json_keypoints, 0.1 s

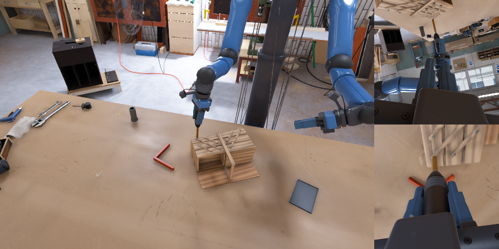R 588 -323 260, 11 -12 -99, 82 57 2, 33. L 632 91 359, -4 -88 -47, 88 -25 40, 10. Base. Camera 1379 -142 948, -72 -21 -67, -27 96 -1
{"right": {"points": [575.1, -309.0, 378.8, 566.5, -338.6, 259.8, 610.1, -308.0, 261.0]}, "left": {"points": [636.2, 196.9, 415.0, 644.9, 87.3, 364.7, 618.6, 94.7, 352.7]}, "base": [0.0, 0.0, 0.000]}

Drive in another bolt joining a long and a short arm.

{"right": {"points": [581.1, -309.7, 376.6, 583.1, -329.3, 257.8, 599.5, -317.8, 257.9]}, "left": {"points": [636.6, 196.5, 414.9, 645.3, 86.9, 364.6, 618.9, 94.4, 352.6]}, "base": [0.1, 0.0, 0.000]}
